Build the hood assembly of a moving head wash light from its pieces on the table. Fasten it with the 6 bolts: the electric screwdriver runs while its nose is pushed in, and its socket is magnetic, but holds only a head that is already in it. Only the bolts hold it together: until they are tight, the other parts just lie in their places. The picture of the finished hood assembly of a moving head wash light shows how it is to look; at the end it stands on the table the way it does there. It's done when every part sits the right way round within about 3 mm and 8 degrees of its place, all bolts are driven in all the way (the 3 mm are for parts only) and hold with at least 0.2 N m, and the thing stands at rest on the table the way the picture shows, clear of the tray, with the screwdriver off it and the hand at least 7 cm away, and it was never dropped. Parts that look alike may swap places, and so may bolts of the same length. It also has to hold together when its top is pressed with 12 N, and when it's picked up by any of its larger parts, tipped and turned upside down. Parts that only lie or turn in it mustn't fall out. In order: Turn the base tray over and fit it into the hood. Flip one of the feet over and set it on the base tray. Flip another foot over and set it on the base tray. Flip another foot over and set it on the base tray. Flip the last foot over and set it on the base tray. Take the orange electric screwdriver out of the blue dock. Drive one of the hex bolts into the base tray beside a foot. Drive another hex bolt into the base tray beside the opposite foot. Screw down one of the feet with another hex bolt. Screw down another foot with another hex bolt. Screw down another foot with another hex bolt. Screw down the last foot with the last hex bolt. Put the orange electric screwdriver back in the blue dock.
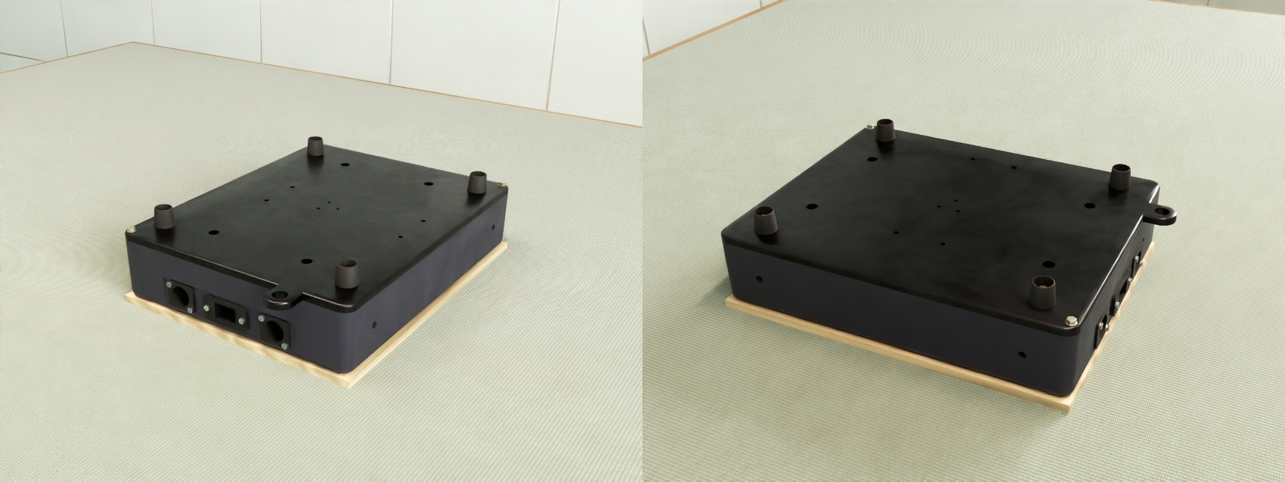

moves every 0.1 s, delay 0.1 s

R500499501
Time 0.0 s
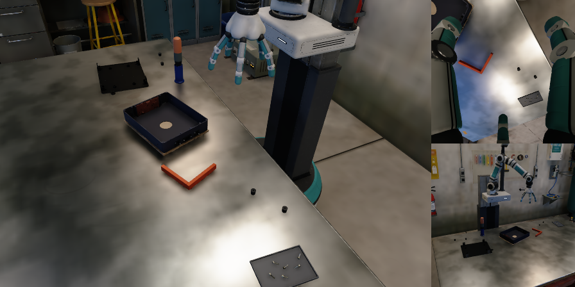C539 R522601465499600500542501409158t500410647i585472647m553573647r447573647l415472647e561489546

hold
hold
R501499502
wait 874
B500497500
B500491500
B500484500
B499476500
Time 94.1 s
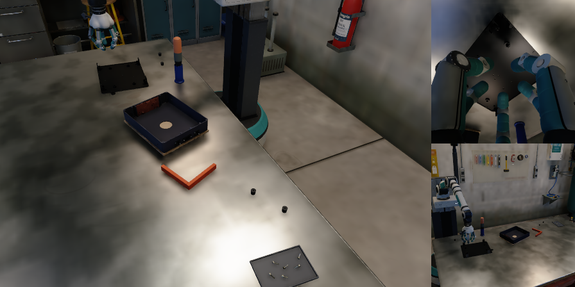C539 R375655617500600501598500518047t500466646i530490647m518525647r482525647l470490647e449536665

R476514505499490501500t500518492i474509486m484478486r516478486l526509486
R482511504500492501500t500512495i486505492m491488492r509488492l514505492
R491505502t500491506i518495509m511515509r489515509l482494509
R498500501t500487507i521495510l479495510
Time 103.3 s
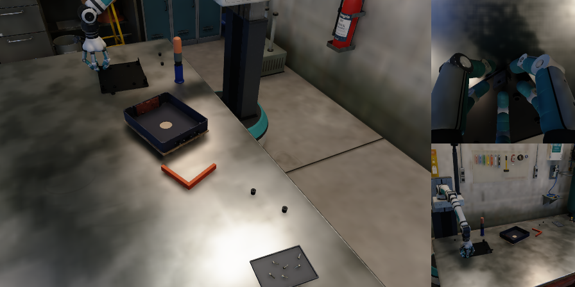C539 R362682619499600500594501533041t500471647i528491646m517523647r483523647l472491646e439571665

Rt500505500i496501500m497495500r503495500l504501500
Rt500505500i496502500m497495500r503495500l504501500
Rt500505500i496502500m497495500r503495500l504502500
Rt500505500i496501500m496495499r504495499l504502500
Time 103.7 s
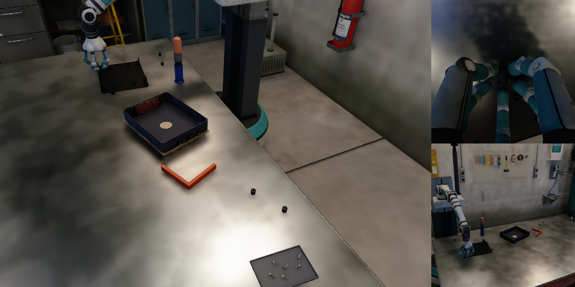C539 R362682619499600500594501533027t500478647i523493646m513517647r487517647l477492646e439571665

Rt500505500i495501500m496495499r504495499l504502500
Rt500505500m496496500r504496500l504501500
Rt500505500i495502500m497496500r503496500l504501500
Rt500501500i495502500m497496500r503496500l505501500
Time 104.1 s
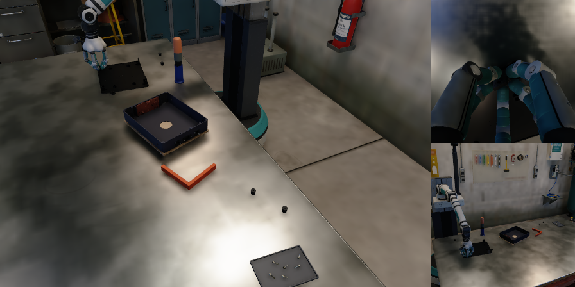C539 R362682619499600500594501533016t500483647i519494647m509513647r491513647l481494646e439571665

Ri500500499m500499500r500499500l505501500
Rt500507497i492502496m495493496r505493496l507502497
Rt500516491i481506488m488484487r512484487l518506488
Rt500523485i470509479m483475477r517475477l527509478
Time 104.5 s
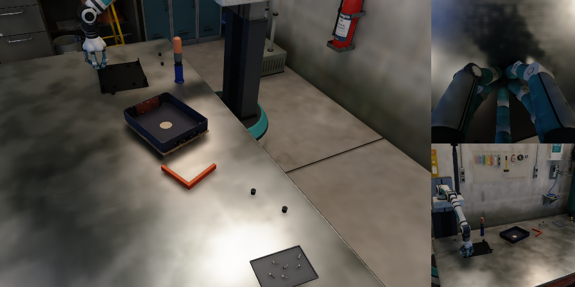C539 R362682619499600500594501533011t500485647i517495647m507511647r493511647l484495647e439571665

Rt500524484i469509477m484475477r517474476l529509477
Rt500522485m488484483r517474476
Rm489486485r515477478l526506480
hold
Ri472507479
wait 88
R502494501501500501500
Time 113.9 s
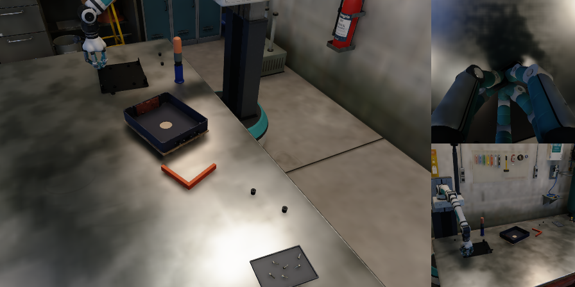C539 R362683619499600500594501533000t500489645i514497645m501501640r496508644l487498644e439571665

R502488501501500502500
R504477499502500505500
R506465498504500507500t500519487
R509458496504500508500
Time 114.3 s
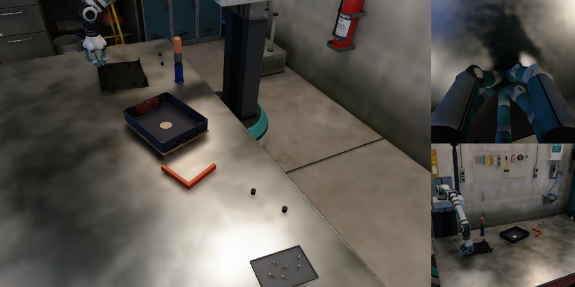C539 R363677618494600503594504533000t500489645i514497645m501501640r496508644l487498644e442559663

R511458496505500508500
R512459494505500508500
R513460493505500508500
R515460492505500508500
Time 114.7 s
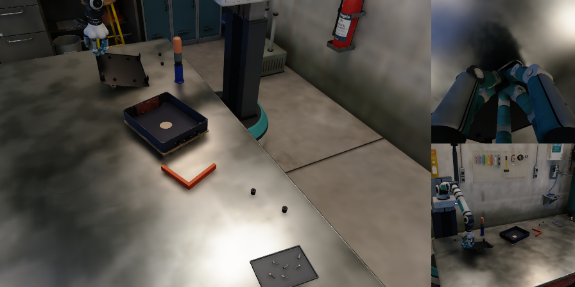C539 R366662616484598508593513533000t500490644i514497645m501501640r496508644l487498644e447545661

R518461491505500508500
R520462490505500508500
R523463489505500508500
R524466488505500508500i472507479m489485485
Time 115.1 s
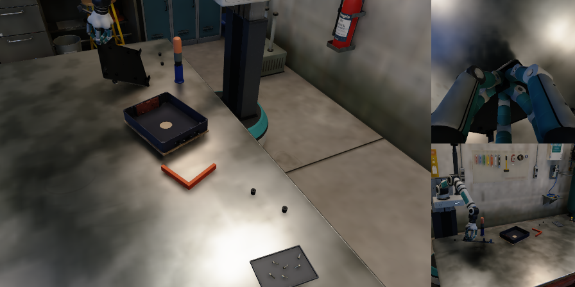C539 R374644612470594516591523535000t500490644i514497645m501501640r496509644l487498644e459528658

R524468488505500508500
R525470487505500508500
R526471485505500508500
R528473485505501507500
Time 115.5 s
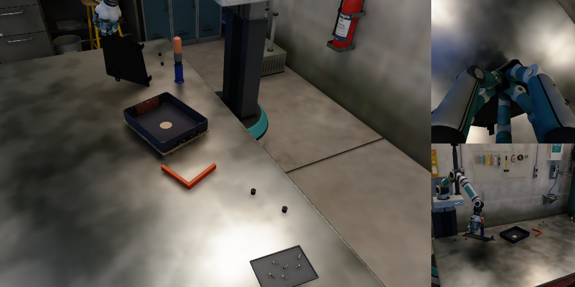C539 R384631606457587523587533537000t500490644i514497645m501501640r496509645l487499644e469520656

R529475485504501507500l526504481
R530476484504500507500
R531476484504500507500
R525471487503500505500
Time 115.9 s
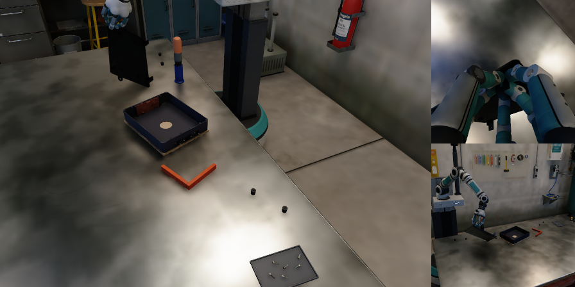C539 R394622600448581528583540539000t500490644i514498645m501502640r496509645l487499644e476517653

R516464492502500503500l526503480
R507458497
R503458501
R501459502m489484484
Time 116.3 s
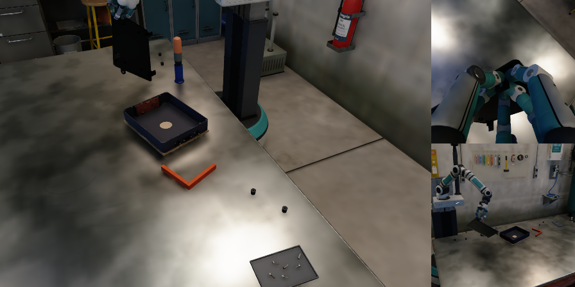C539 R401609596442575531580544541000t500490644i514498645m501502640r496509645l487499644e483512654

R500460502
R501467501
R501476500
R501486500
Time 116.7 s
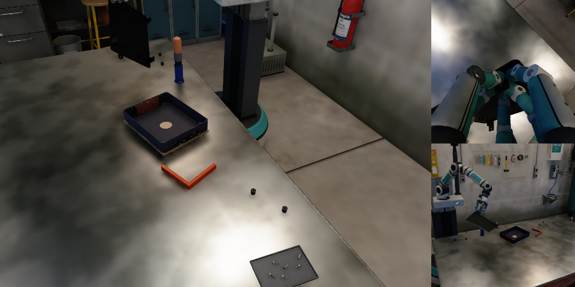C539 R401593596443576531580544541000t500490644i514498645m501501640r496509645l487499644e485507658

hold
hold
hold
Rl527503480
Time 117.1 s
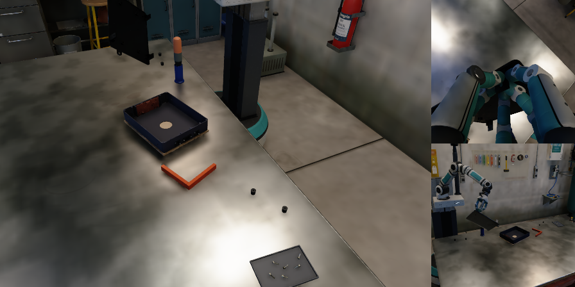C539 R401590595443576532580544541000t500490644i514498645m501501640r496509645l487499644e486507659

Rm489484483
R501497502499500498500l527502480
Rt500517488
hold
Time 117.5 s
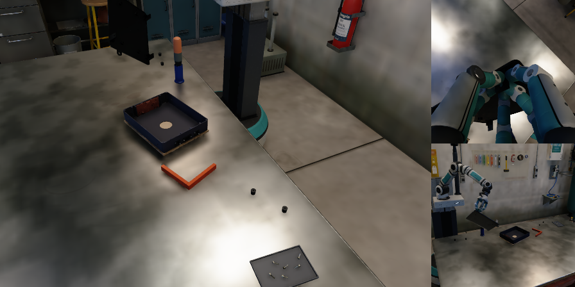C539 R401590596443576531581543541000t500490644i514498645m501501640r496509645l487499644e485507659

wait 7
Rm488484483
hold
hold
Ri472506479
Rl527501480
hold
hold
hold
hold
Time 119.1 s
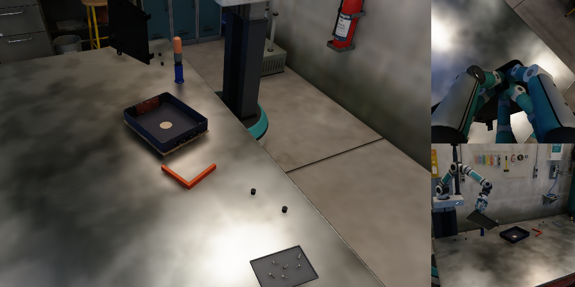C539 R401590596444576531581543541000t500490644i514498645m501501640r496509645l487498644e485507659

hold
hold
Rm488484482
hold
hold
hold
hold
hold
hold
hold
hold
hold
Rm488483482
Rt500517489l527500480
Ri472505479
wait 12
B500505500
B500512500
B500521500
R503498499 B500528500
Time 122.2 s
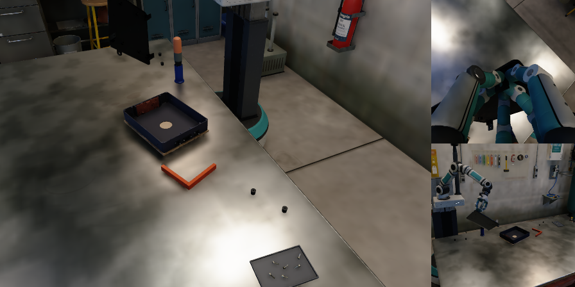C539 R402590594444576531581543541000t500490644i514497645m501501640r496509645l487498644e486507657

B500536500
B500542500
B500548500
B500553500
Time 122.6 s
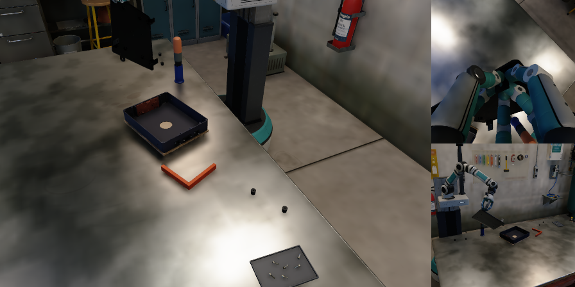C539 R408590580443576531581543541000t500490644i514497645m501501640r496509645l487498644e492507643

B500557500
B500560499
B500561499
B500562500
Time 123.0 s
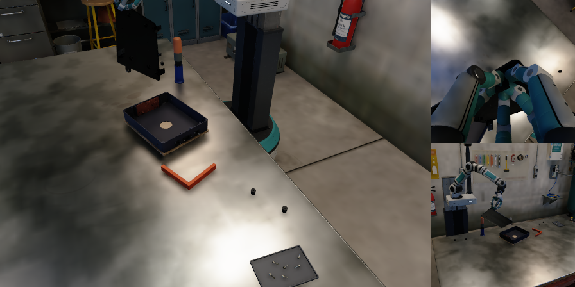C539 R418590559444576532581543541000t500490644i514497645m501501640r496509645l487498644e502507622

B500562500
B500561500
Rt500517488 B500558500
Rm488483481 B500554500
